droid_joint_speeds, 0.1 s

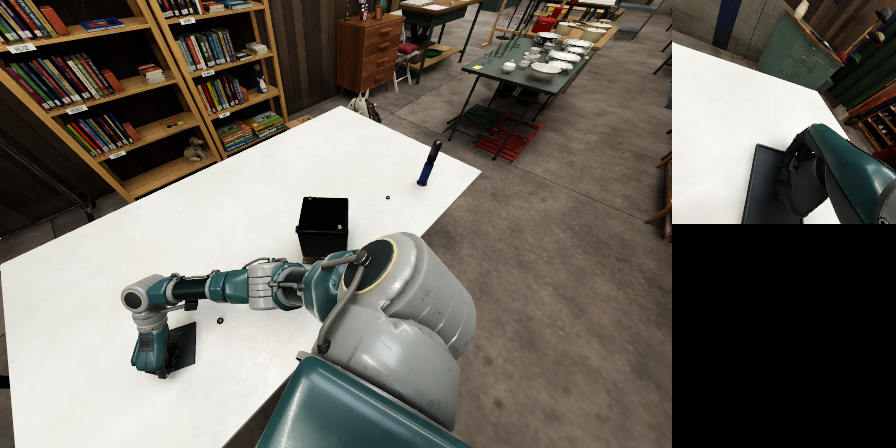R joints 41 5 -41 50 70 -84 -95, 513 50 1, -3 6 -100, -45 89 7, 0, tips 17 38 105, 19 53 107, 6 43 72, -10 40 64, -22 39 58. Torso joints 760. Base. Head -64 52. Camera 87 -69 714, 27 -55 -79, -90 -44 0

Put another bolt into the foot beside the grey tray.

[0.01, 0.04, 0.02, 0.14, 0.01, -0.08, 0.11, 1.00, 0.000, 0.000, 0.000, 0.000, 0.000, 0.000, 0.001, 0.001, -0.011, 0.000, 0.005, -0.012, 0.000, 0.000, 0.000, 0.000, 0.000, 0.000, 0.00, 0.00, 0.00]
